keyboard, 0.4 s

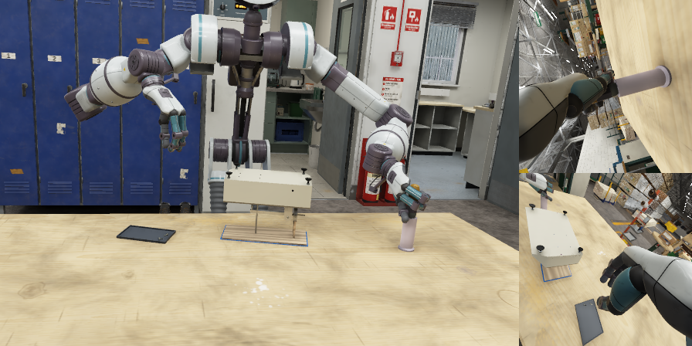R -244 258 1339, 0 100 0, 63 0 -77, 32, tips 21 32 153, 34 84 155, 9 84 154. L 539 388 1310, 84 36 -42, 42 7 90, 0, tips 84 -118 97, 32 -76 113, 7 -66 100. Base. Camera 532, 2 24 97, 100 -6 0

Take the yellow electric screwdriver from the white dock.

L> d1 s2 index 0 3 -3 middle 0 1 -4
